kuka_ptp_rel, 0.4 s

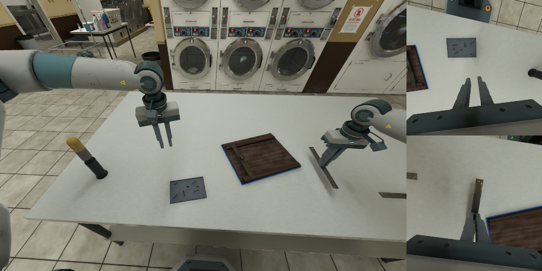R joints 73 71 -77 102 -96 88 -149, 542 -492 76, -1 0 -100, 2 100 0, 7. L joints 106 39 -103 118 -80 82 -83, 522 169 179, 0 0 -100, -34 94 0, 21. Torso joints 636. Base. Camera 137 3 604, 72 4 -70, 5 -100 0

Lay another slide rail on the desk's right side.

R: PTP_REL {A1 2.83, A2 -11.16, A3 -0.38, A4 -5.86, A5 -0.91, A6 2.47, A7 -5.16}
R: GRIP(0.0)
L: PTP_REL {A1 0.11, A2 -0.01, A3 0.06, A4 0.01, A5 0.12, A6 0.08, A7 0.02}
SET_torso({t1 -1.1})
